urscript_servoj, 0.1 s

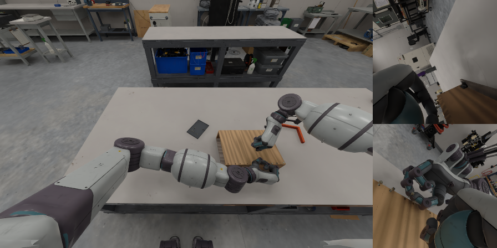R joints 62 69 -57 102 115 -89 -138, 515 -349 132, 15 38 -91, -91 41 1, 0, tips 47 77 128, 30 53 82, 8 50 81. L joints 69 7 -103 106 -26 -32 -6, 432 -407 107, 80 -55 -24, 58 82 3, 0, tips 24 -49 132, 28 -66 134, 9 -54 85. Torso joints 506. Base. Head 0 50. Camera 175 0 712, 64 0 -77, 0 -100 0
servoj([1.0800, 1.1992, -1.0012, 1.7772, 2.0037, -1.5597, -2.4100]) # right
rq_move(255) # right
set_thumb([0.047, 0.077, 0.128]) # right
set_index([0.030, 0.053, 0.082]) # right
set_middle([0.008, 0.050, 0.081]) # right
servoj([1.2061, 0.1283, -1.7904, 1.8420, -0.4519, -0.5644, -0.0998]) # left
rq_move(255) # left
set_thumb([0.024, -0.049, 0.132]) # left
set_index([0.028, -0.066, 0.134]) # left
set_middle([0.009, -0.054, 0.085]) # left
set_torso([0.506])
set_base([0.000, 0.000, 0.0000])
set_head([-0.0006, 0.8744])

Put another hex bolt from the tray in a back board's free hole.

set_thumb([0.047, 0.080, 0.127]) # right
set_index([0.030, 0.052, 0.081]) # right
servoj([1.1952, 0.1273, -1.7875, 1.8275, -0.4636, -0.5528, -0.0975]) # left
rq_move(254) # left
set_thumb([0.024, -0.050, 0.132]) # left
set_index([0.028, -0.066, 0.133]) # left
